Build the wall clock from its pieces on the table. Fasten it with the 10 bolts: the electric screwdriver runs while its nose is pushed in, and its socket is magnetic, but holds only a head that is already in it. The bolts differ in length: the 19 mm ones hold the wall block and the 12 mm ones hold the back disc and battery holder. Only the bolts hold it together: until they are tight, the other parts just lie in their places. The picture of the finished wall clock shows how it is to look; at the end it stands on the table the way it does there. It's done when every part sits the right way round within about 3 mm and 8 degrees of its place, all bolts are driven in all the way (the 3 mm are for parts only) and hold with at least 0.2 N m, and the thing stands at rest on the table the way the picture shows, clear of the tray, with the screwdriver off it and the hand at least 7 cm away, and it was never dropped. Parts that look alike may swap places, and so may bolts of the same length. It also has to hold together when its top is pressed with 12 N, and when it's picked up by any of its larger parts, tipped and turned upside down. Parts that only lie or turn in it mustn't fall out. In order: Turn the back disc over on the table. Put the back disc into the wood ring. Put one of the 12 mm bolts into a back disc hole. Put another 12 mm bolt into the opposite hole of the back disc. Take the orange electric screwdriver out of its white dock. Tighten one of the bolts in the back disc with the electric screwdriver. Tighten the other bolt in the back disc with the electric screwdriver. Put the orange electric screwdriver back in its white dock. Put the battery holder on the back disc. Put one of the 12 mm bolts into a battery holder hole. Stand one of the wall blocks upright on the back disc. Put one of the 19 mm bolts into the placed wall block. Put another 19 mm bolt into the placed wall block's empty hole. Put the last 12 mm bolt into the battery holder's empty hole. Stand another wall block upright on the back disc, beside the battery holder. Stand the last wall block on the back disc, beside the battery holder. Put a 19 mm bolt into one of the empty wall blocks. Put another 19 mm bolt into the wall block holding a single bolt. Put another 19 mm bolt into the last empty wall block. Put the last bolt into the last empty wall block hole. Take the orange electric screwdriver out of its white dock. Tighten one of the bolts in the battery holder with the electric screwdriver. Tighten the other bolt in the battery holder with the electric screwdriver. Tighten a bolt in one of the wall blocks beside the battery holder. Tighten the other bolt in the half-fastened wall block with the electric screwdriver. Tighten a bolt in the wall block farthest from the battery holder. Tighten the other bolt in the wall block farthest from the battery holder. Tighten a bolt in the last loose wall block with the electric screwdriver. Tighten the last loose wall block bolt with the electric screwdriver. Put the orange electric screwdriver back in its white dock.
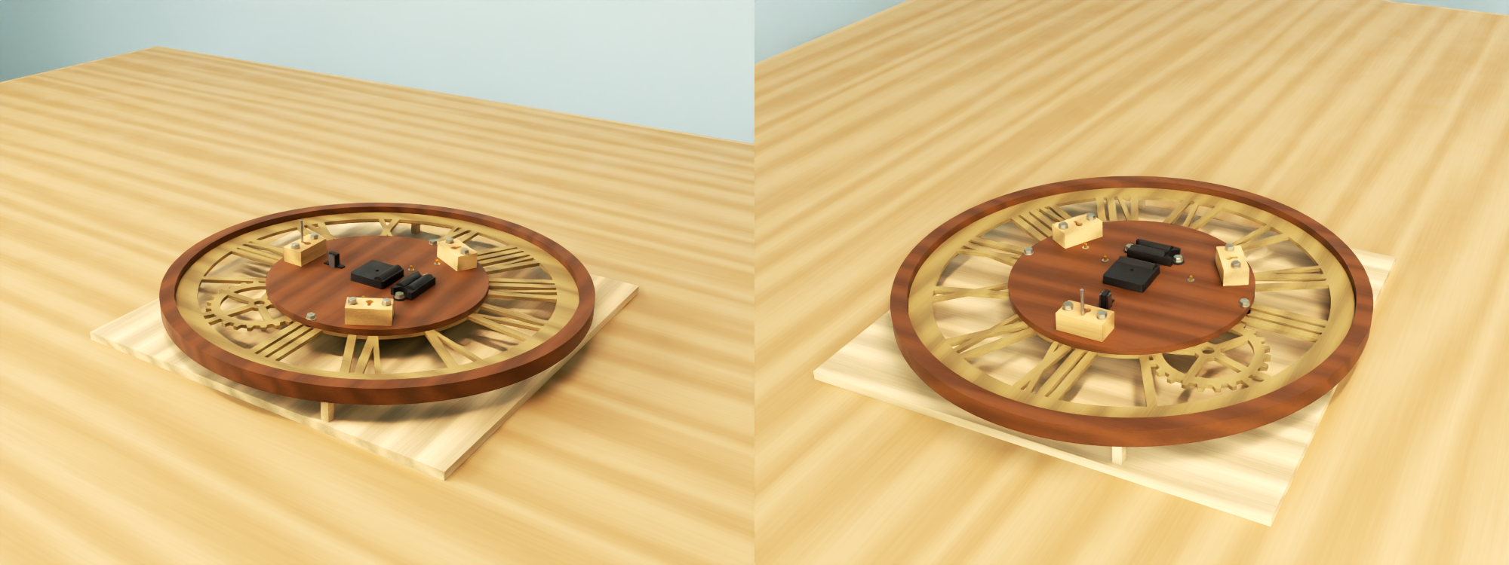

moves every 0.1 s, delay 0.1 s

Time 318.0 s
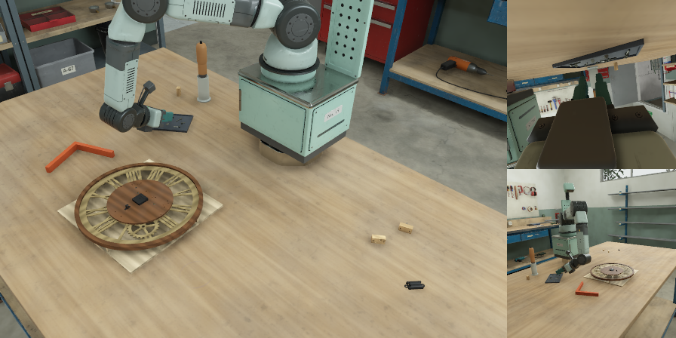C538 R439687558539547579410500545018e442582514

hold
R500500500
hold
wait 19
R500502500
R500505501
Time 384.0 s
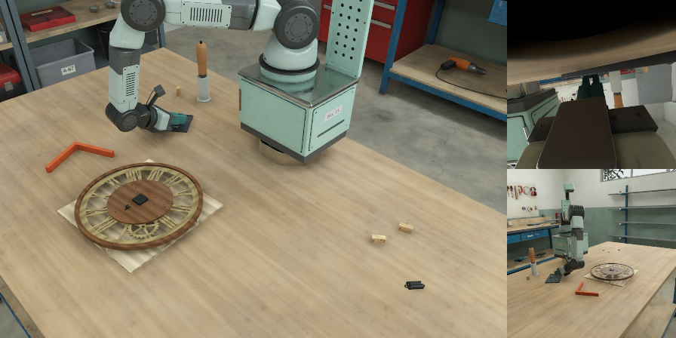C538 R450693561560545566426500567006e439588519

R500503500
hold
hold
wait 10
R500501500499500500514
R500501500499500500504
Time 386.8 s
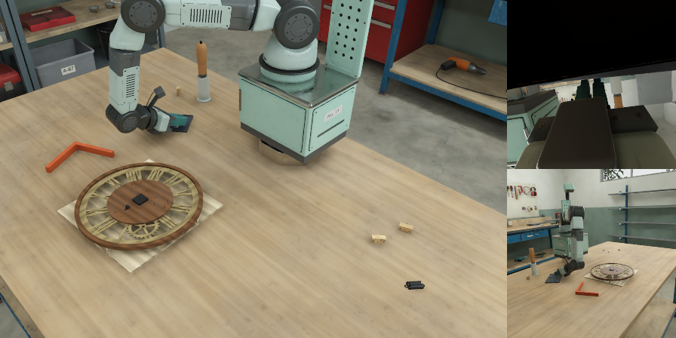C538 R450694561560545566426500567010e439589519

R501487499500502500500
R502485498500504500508
R502491497500505500500
R502497498500504500500
hold
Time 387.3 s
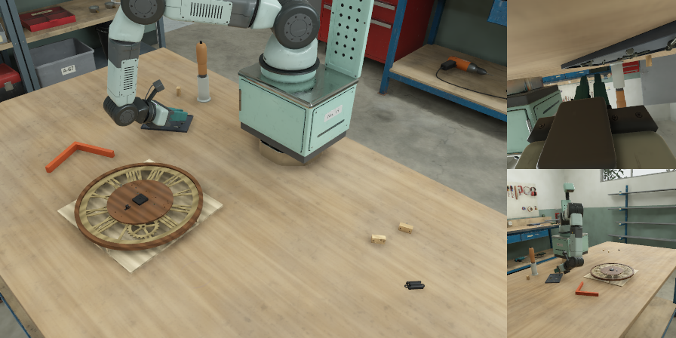C538 R451689560563546563430500571018e440584520

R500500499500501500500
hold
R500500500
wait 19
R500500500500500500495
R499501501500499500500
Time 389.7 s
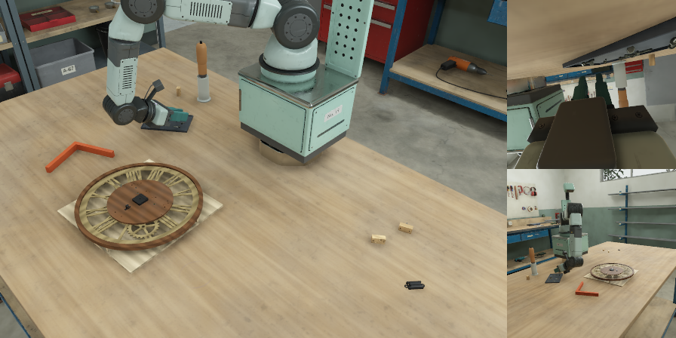C538 R451688560564546561431500573018e440584521

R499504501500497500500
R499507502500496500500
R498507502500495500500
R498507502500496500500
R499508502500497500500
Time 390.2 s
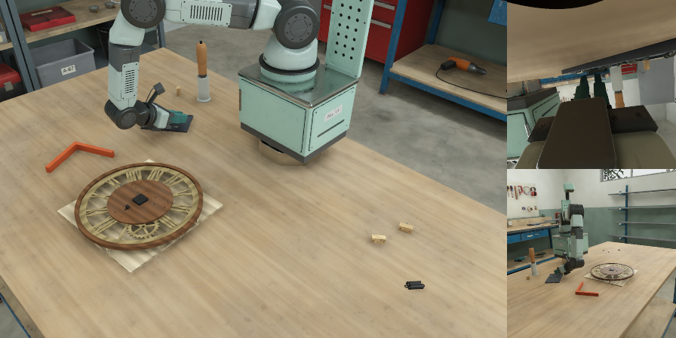C538 R450691561560546565427500568013e440586519

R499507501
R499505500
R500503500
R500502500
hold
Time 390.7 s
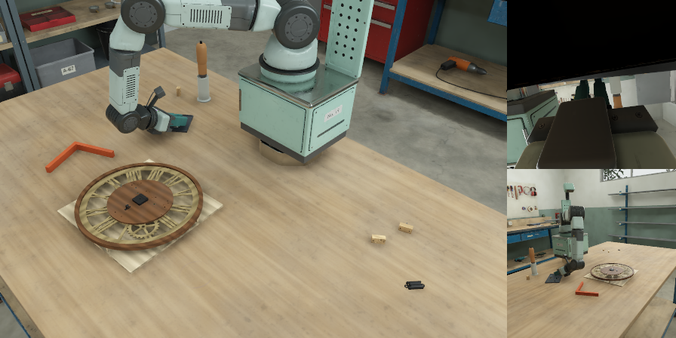C538 R450694561559545567425500566013e439589518

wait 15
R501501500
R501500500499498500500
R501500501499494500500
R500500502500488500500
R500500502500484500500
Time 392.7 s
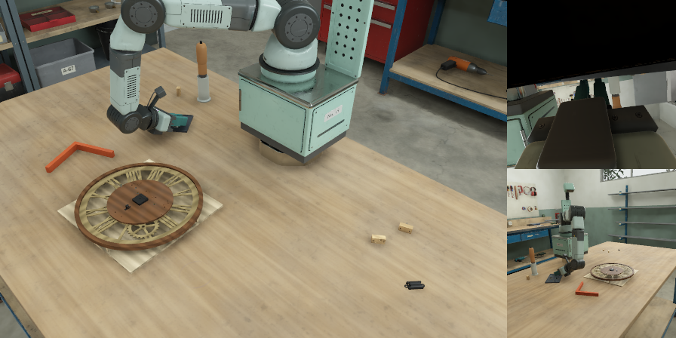C538 R450694561557545569423500563013e440589517

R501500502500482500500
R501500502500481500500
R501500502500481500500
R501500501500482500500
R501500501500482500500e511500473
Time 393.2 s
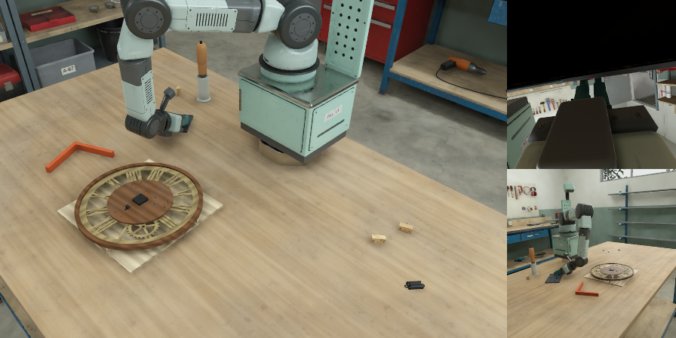C538 R451694563534545582407500538013e444587503

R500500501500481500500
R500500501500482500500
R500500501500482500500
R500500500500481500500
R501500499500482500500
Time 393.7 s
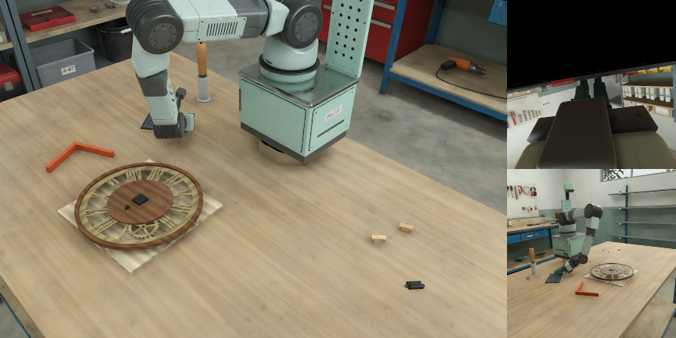C538 R451694563504545589400500504013e452589487

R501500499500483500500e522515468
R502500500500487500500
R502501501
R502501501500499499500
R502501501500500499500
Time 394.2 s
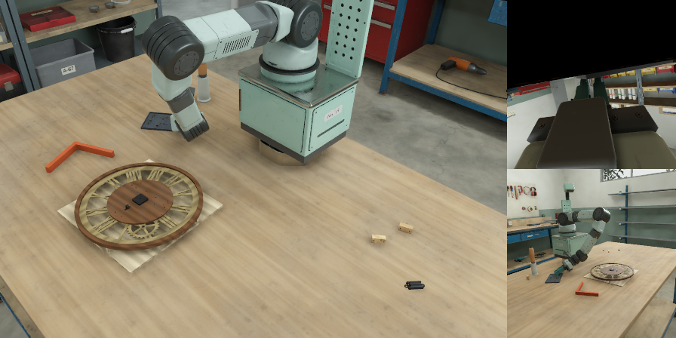C538 R450694563477545586403499474012e463596473

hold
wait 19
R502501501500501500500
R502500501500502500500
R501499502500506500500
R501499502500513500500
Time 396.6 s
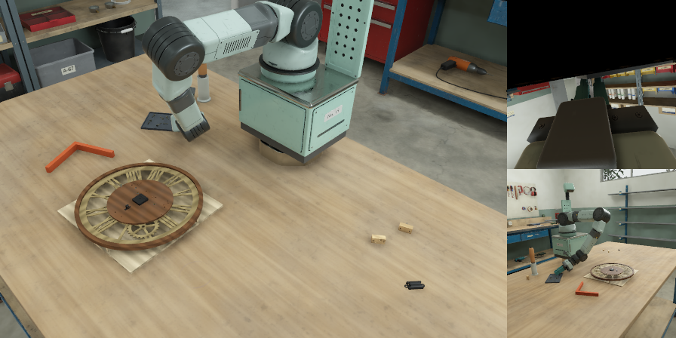C538 R450694563477545586403499474012e463596473

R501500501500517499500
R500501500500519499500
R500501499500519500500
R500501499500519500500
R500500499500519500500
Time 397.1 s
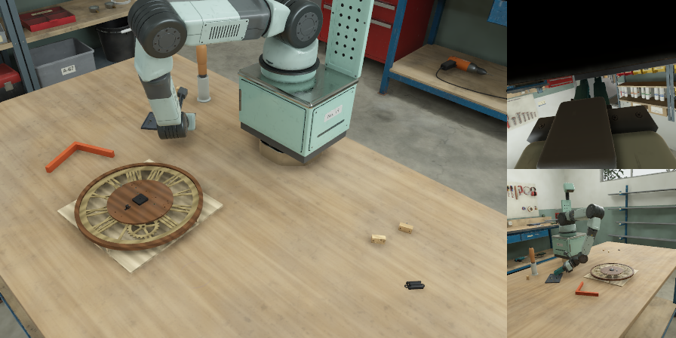C538 R451694563503545589400500503013e452589487

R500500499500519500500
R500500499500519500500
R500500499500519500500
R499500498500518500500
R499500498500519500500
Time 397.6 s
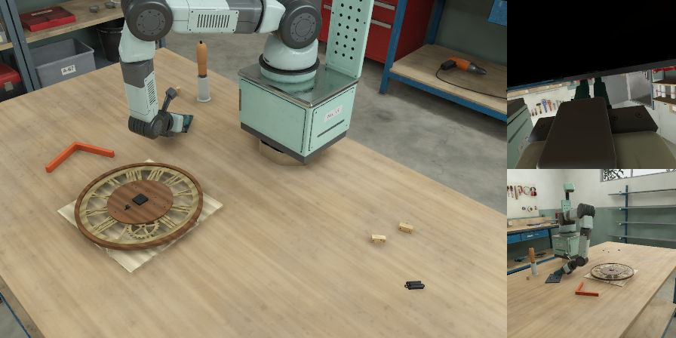C538 R451694563531545584406500534013e444587504

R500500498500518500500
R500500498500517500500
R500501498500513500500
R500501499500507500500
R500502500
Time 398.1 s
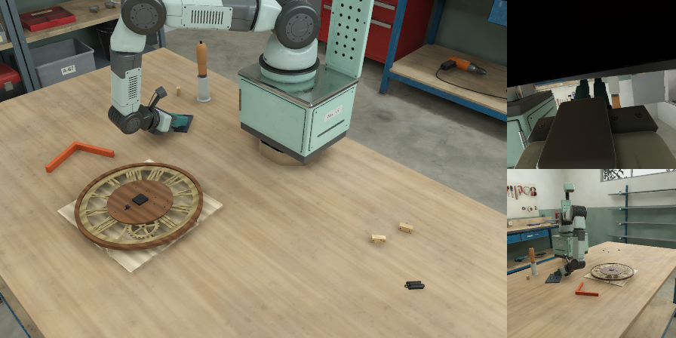C538 R450694561558545568424500565013e440589516

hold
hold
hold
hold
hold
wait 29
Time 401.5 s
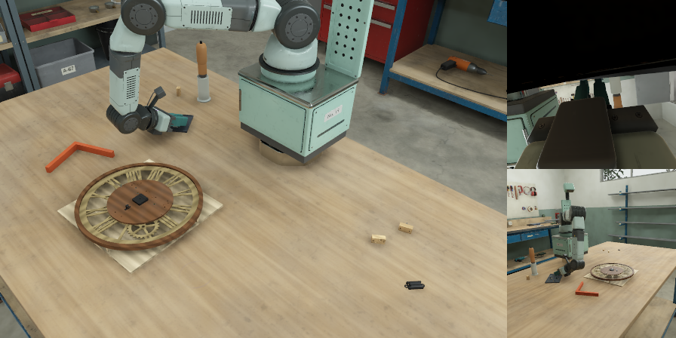C538 R450694561559545567425500566013e440590517

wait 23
R500501500
hold
R499497501500501500500
R499493501
R497489500500503500500
R494486499500507500505
R491487499500512500500
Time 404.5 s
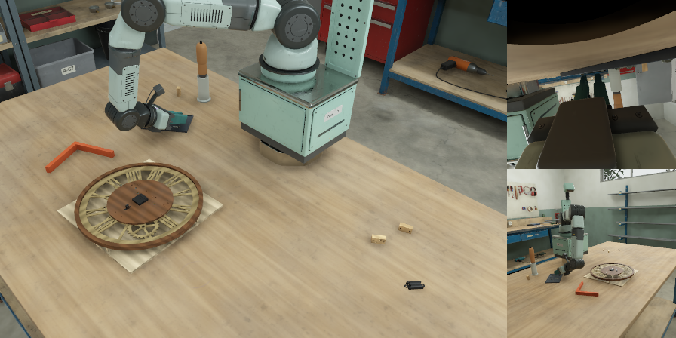C538 R450692561560545566426500567013e440587518

R489491498500515500500
R488494498500516500500
R487497498500517500500
R487499497500517500500
R486501497500518500500
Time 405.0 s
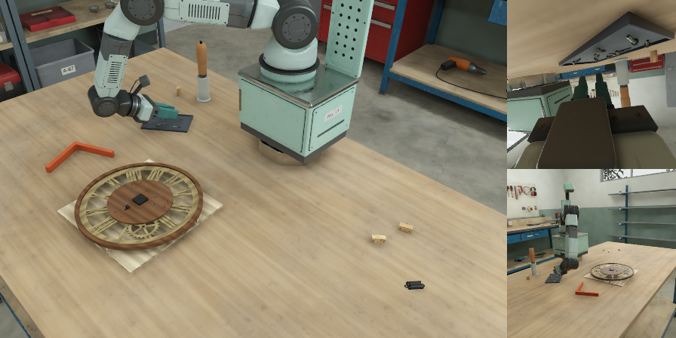C538 R444686560576545546448500585018e438588528

R487503498500516500500
R489505498500514500500
R492505498500510500500
R496504499500505500500
R498502500500502500500
